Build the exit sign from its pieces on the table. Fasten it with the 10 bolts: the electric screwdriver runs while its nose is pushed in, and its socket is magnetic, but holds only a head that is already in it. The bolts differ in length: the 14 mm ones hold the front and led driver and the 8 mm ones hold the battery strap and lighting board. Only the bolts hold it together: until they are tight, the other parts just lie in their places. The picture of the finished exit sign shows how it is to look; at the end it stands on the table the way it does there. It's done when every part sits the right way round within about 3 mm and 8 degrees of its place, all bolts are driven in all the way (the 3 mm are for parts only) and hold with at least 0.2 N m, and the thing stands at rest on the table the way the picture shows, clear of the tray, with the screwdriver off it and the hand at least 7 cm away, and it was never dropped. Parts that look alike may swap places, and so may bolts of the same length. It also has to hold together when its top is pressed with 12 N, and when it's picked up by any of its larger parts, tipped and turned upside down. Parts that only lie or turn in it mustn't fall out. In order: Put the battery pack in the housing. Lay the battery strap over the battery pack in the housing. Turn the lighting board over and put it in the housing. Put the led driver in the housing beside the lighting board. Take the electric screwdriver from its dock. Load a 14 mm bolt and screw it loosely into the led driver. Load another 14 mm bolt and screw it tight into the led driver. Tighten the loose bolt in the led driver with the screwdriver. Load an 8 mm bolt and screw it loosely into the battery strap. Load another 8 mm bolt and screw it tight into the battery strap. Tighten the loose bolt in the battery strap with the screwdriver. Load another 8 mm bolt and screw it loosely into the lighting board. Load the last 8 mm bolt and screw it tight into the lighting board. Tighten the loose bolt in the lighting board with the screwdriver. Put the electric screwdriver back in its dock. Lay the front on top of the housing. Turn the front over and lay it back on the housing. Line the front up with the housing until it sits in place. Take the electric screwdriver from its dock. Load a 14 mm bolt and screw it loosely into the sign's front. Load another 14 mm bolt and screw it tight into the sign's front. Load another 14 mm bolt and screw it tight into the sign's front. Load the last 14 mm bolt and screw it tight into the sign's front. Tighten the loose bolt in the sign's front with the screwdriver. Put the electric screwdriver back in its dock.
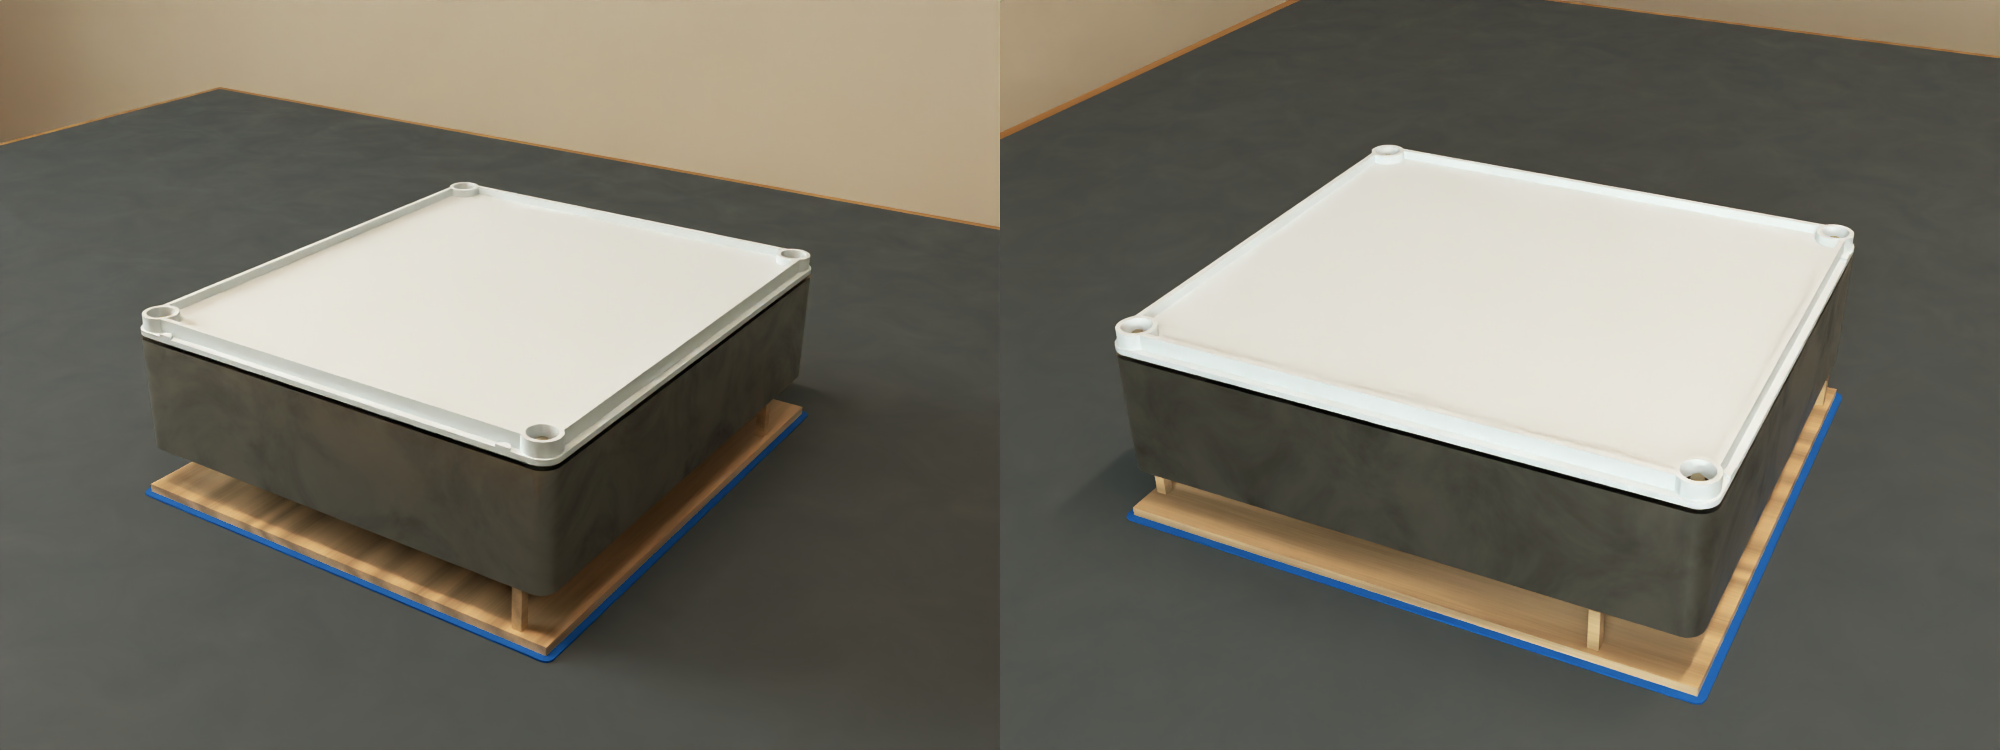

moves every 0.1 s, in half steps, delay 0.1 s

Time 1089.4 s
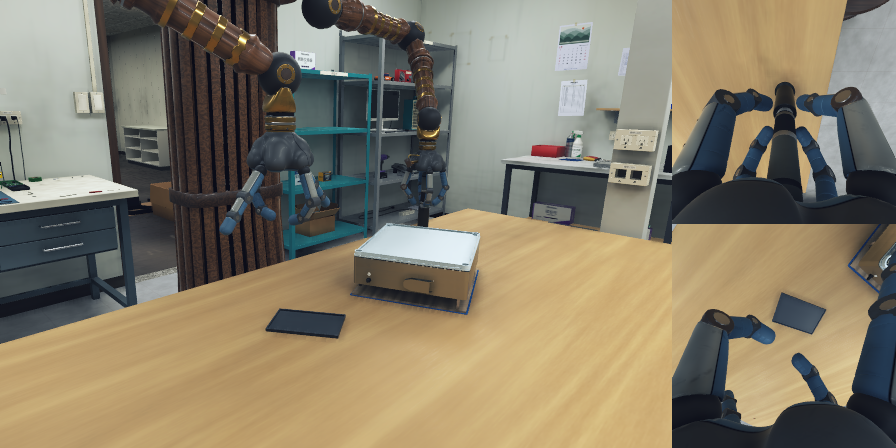C514 R475555471500600500582500443040t500470663i646500658m500530663r354500658e389432442 L580578644501600500400501499057t500538678i537500678m500462678r460500678e570432716

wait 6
Lt500501500i501500500m500499500
L498496502t500505500i506500500m500495500r495500500
L497480504
L498452502m500496500
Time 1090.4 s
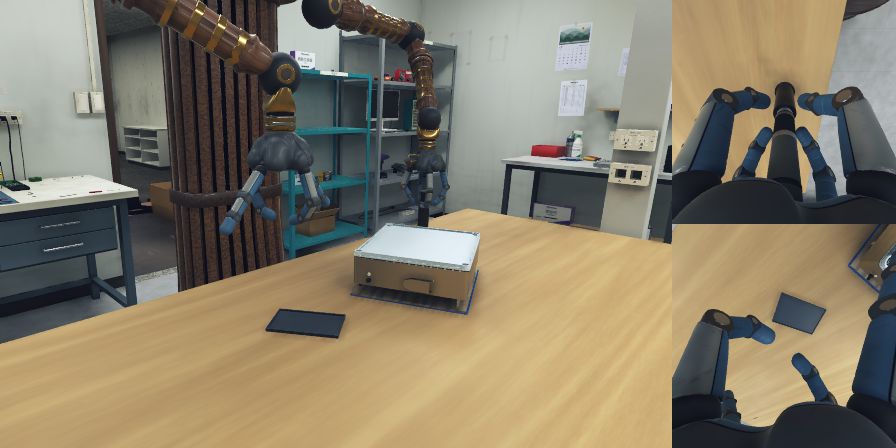C514 R475555471500600500582500443040t500470663i646500658m500530663r354500658e389432442 L580577644501600500400501499062t500541679i540500679m500459679r459500679e570431716

L498424500e495436507
L496404499
L494398501
L496400501
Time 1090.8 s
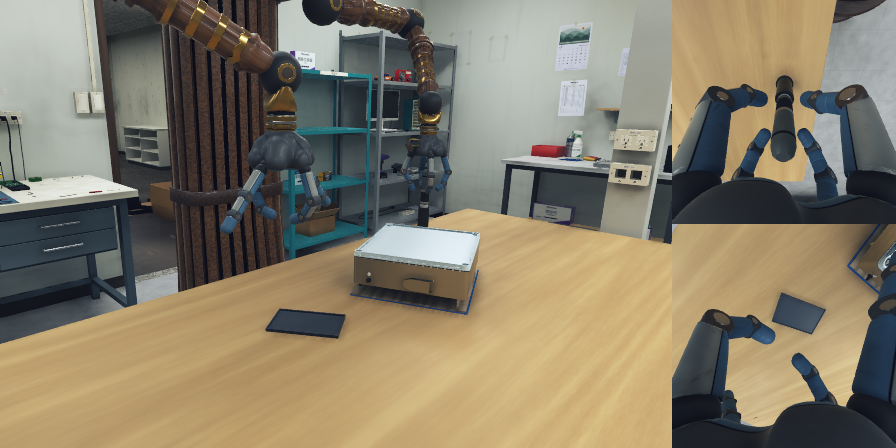C514 R475555471500600500582500443040t500470663i646500658m500530663r354500658e390431442 L580562645501600500400501498069t500544679i545500679m500456679r455500679e568418718

L500402500
L498422500
L498448500e487452494
L498472500
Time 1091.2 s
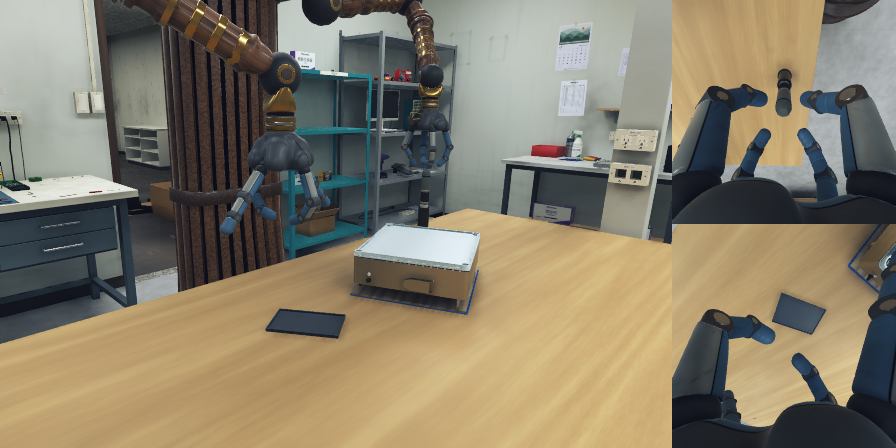C514 R475555471500600500582500443040t500470663i646500658m500530663r354500658e390431443 L580542645501600500400501498069t500545679i545500679m500456679r455500679e566398718

hold
L500496500
hold
hold
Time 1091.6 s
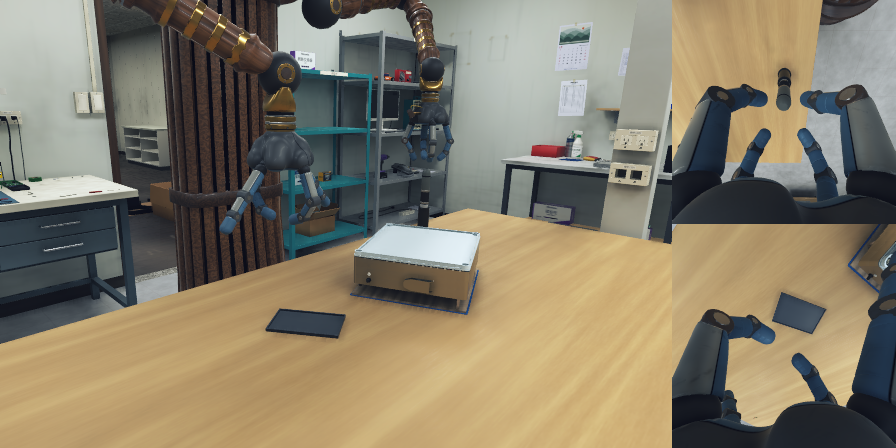C514 R475555471500600500582500443040t500470663i646500658m500530663r354500658e389432442 L580538645501600500400501498069t500545679i545500679m500456679r455500679e564395718

hold
hold
hold
hold
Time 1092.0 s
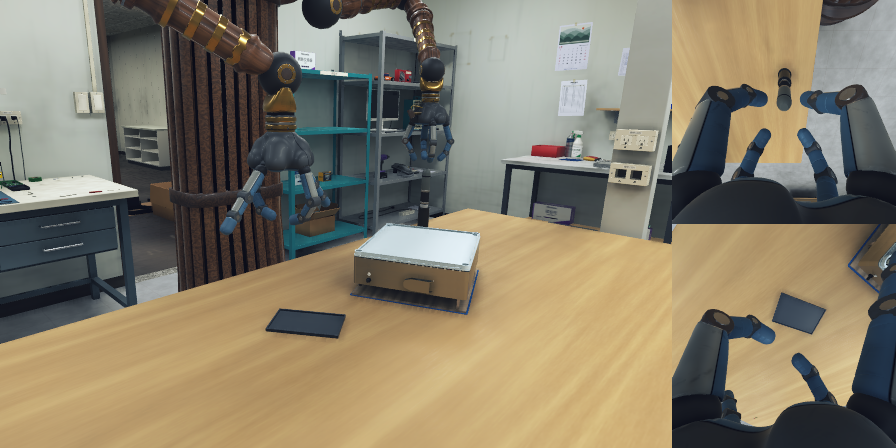C514 R475555471500600500582500443040t500470663i646500658m500530663r354500658e389432442 L580539644501600500400501498069t500545679i545500679m500456679r455500679e564395718

hold
hold
hold
hold
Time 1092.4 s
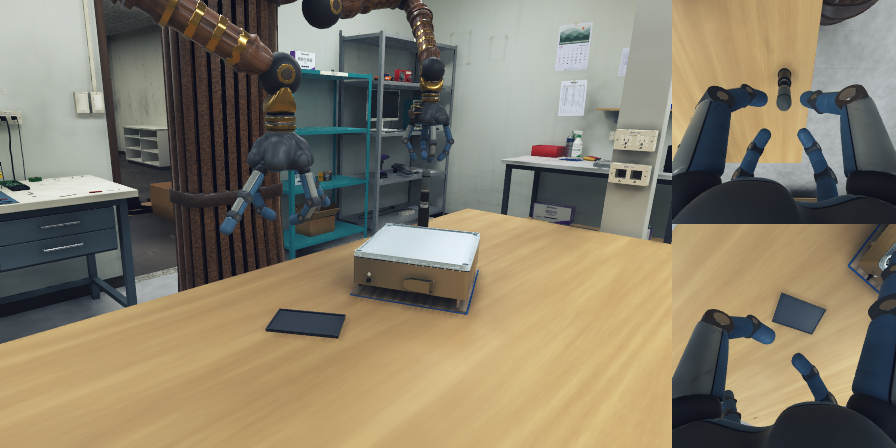C514 R475555471500600500582500443040t500470663i646500658m500530663r354500658e389432442 L580539644501600500400501498069t500545679i545500679m500456679r455500679e564395718

done
